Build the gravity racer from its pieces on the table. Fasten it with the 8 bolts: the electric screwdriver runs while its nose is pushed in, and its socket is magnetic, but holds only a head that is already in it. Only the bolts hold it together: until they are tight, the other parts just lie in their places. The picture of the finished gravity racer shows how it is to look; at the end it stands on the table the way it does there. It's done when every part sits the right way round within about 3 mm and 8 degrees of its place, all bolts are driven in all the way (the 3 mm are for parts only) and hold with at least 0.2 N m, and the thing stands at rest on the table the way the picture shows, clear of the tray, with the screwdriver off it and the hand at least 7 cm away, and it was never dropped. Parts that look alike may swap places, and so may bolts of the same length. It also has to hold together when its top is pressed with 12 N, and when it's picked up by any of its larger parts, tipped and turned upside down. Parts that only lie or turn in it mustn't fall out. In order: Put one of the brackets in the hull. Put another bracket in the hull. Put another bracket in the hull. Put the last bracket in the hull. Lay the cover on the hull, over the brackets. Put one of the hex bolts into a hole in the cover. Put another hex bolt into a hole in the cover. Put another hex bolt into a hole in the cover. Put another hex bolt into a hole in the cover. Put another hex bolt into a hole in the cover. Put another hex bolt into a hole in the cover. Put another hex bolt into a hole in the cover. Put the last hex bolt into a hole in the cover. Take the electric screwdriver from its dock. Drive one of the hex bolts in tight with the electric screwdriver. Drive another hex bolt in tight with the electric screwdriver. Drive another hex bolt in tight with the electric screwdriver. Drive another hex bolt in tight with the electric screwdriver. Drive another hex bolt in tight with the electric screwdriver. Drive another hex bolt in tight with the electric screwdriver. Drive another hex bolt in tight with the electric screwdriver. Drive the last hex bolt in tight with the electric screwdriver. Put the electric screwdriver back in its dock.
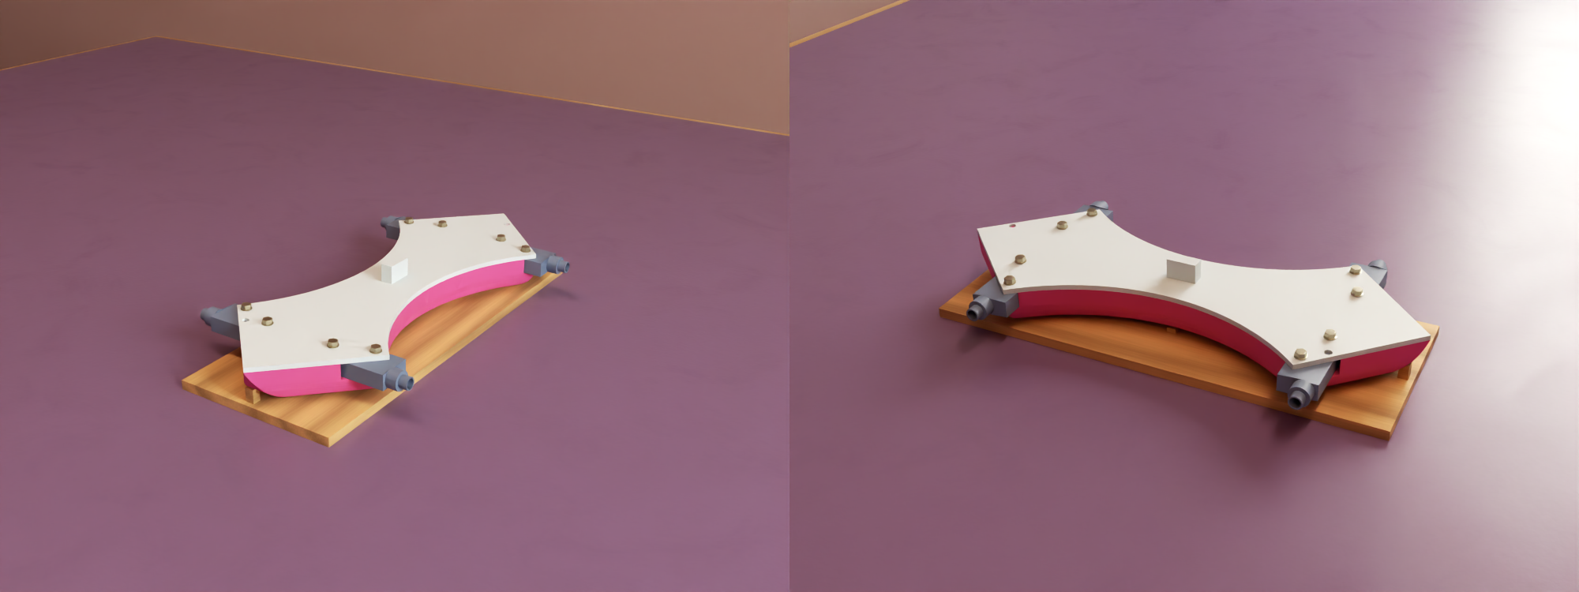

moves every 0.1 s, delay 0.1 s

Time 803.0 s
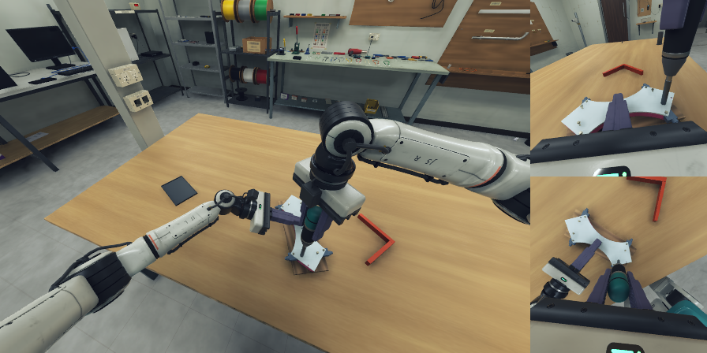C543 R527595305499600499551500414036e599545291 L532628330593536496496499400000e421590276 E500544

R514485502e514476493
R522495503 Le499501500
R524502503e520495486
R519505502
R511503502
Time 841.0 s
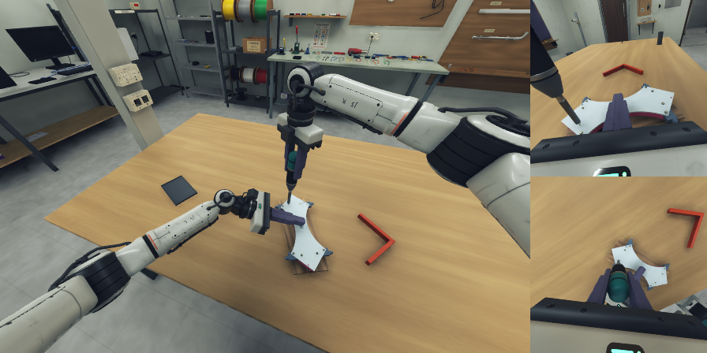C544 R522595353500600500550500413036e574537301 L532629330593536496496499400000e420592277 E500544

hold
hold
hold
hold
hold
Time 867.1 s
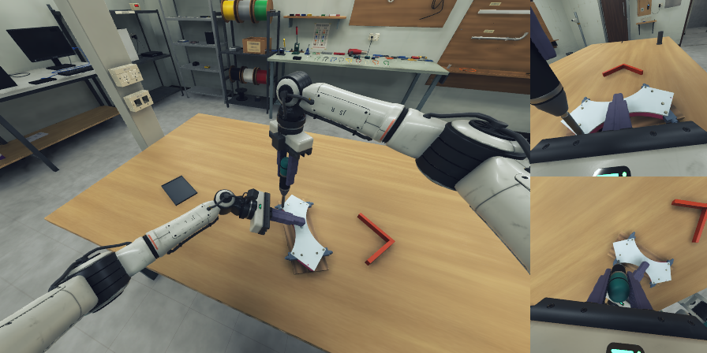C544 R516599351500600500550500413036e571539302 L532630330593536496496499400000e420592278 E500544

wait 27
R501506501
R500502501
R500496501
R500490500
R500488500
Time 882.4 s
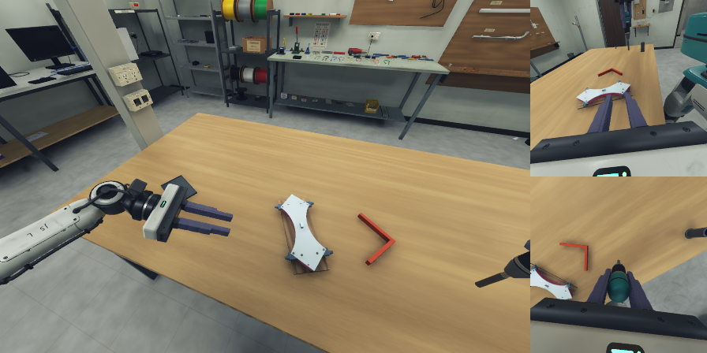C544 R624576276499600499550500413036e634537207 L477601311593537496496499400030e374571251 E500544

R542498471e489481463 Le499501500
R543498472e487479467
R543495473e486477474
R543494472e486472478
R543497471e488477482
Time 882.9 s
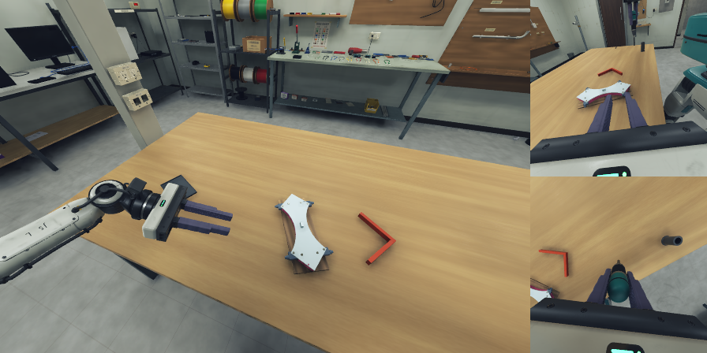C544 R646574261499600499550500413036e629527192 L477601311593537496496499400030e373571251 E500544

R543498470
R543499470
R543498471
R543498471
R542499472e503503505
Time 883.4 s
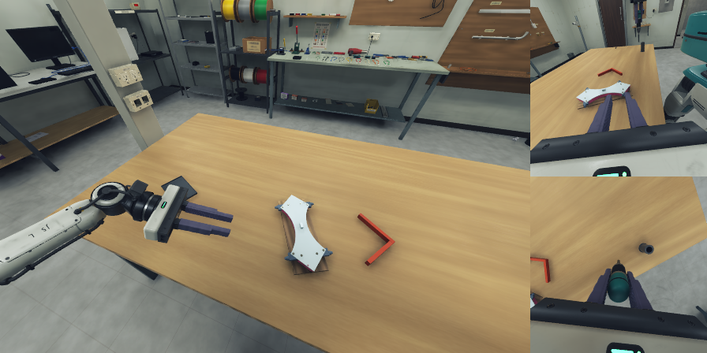C543 R670573245499600500550500414036e625520187 L477601310593537496496499400030e374570250 E500544

R542499472
R540501473
R536505475
R528508482
R518509490
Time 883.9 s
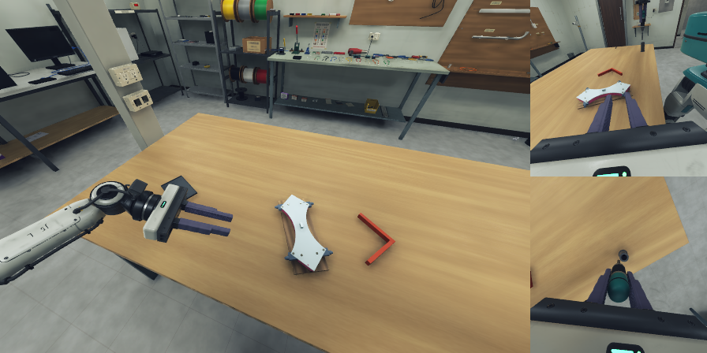C544 R693577228499600500550500413036e628522193 L477602311593537496496499400030e374572251 E500544

R509506496
hold
hold
R499499500
hold
hold
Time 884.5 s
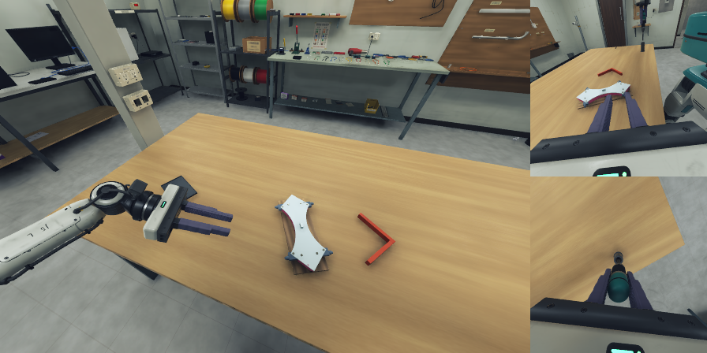C544 R695579227500600499550499413036e629523194 L477602311593537496496499400030e374572251 E500544

hold
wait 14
R500500500
R500505500
R500512501
R499519501
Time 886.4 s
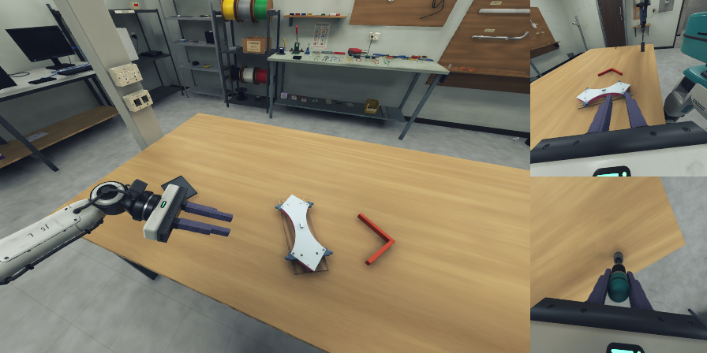C544 R695581227500600499550499413036e629523194 L477602311593537496496499400030e374572251 E500544

R499524501
R500525501e501511498
R500525501
R500525500
R499522499
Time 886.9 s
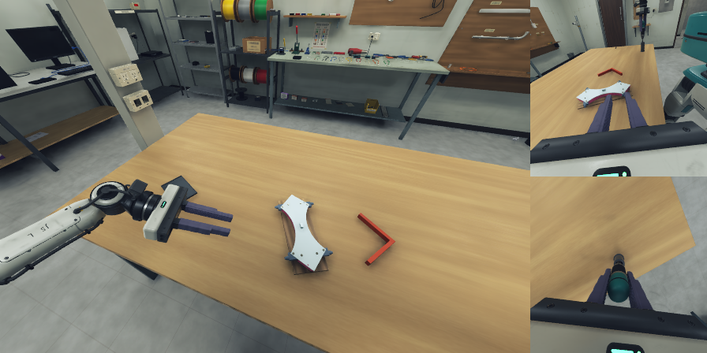C544 R695597228500600499550499413036e629529193 L477602311593537496496499400030e374572251 E500544

R499517499
R499513499
R499508500
R500504501
hold
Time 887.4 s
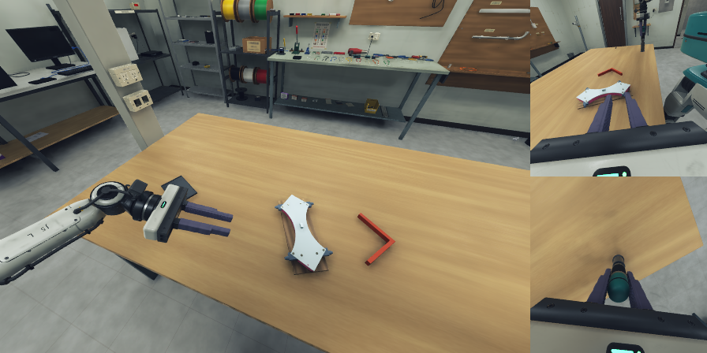C544 R695604227500600499550499413036e629530193 L477602311593537496496499400030e374572251 E500544

hold
R499499501
hold
R499500501501500500524
hold
hold
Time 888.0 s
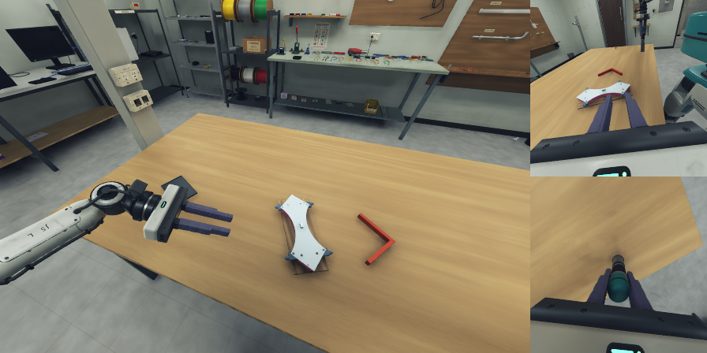C544 R695604227500600499550499413038e629530192 L477602311593537496496499400030e374572251 E500544

hold
hold
hold
hold
R500493500
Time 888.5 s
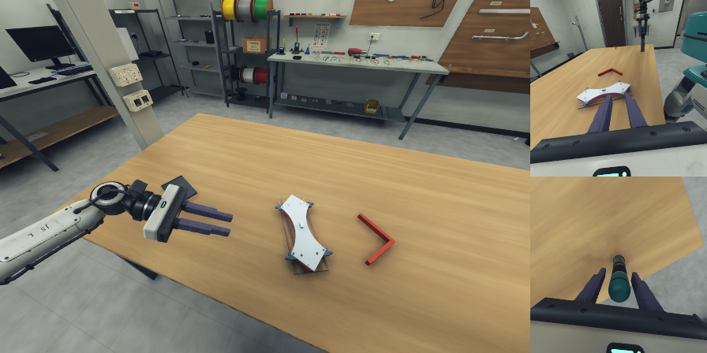C544 R695604227500600499550499413060e629530192 L477602311593537496496499400030e374572251 E500544

R500484500
R500474498
R501465499e500493502
R500461500
R499462501
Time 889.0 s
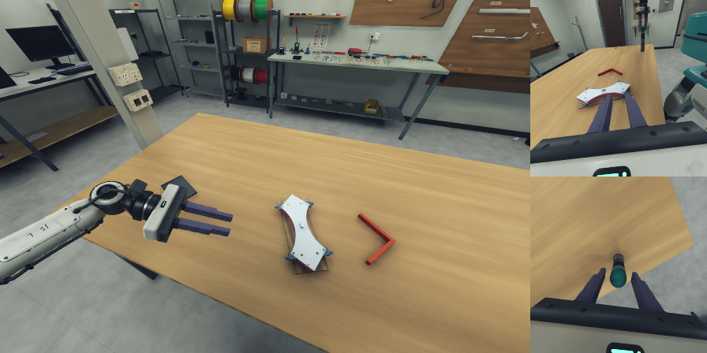C544 R695591227500600499550499413060e629527192 L477602311593537496496499400030e374572251 E500544

R499469500
R500478500
R500488500
R500496500
hold
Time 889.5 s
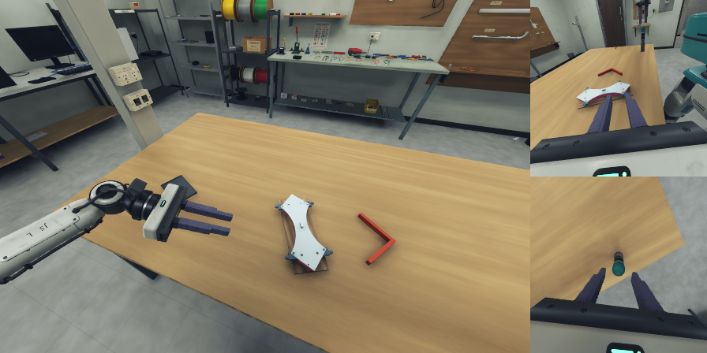C544 R695577227500600499550499413060e629522194 L477602311593537496496499400030e374572251 E500544

hold
hold
hold
hold
hold
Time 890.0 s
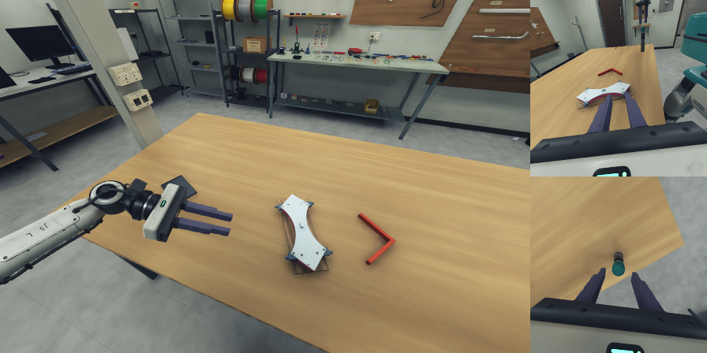C544 R695577227500600499550499413060e629522194 L477602311593537496496499400030e374572251 E500544

hold
hold
hold
hold
hold
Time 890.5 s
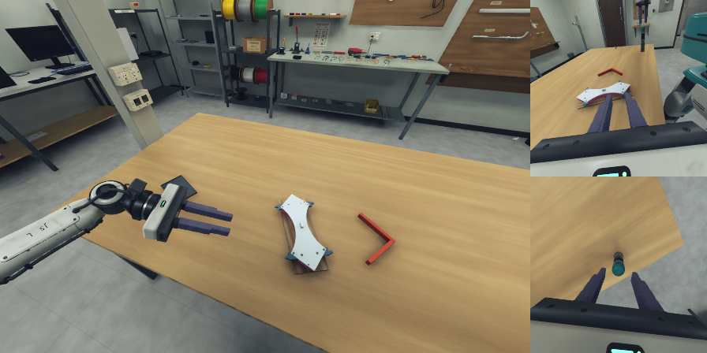C544 R695577227500600499550499413060e629522194 L477602311593537496496499400030e374572251 E500544

done
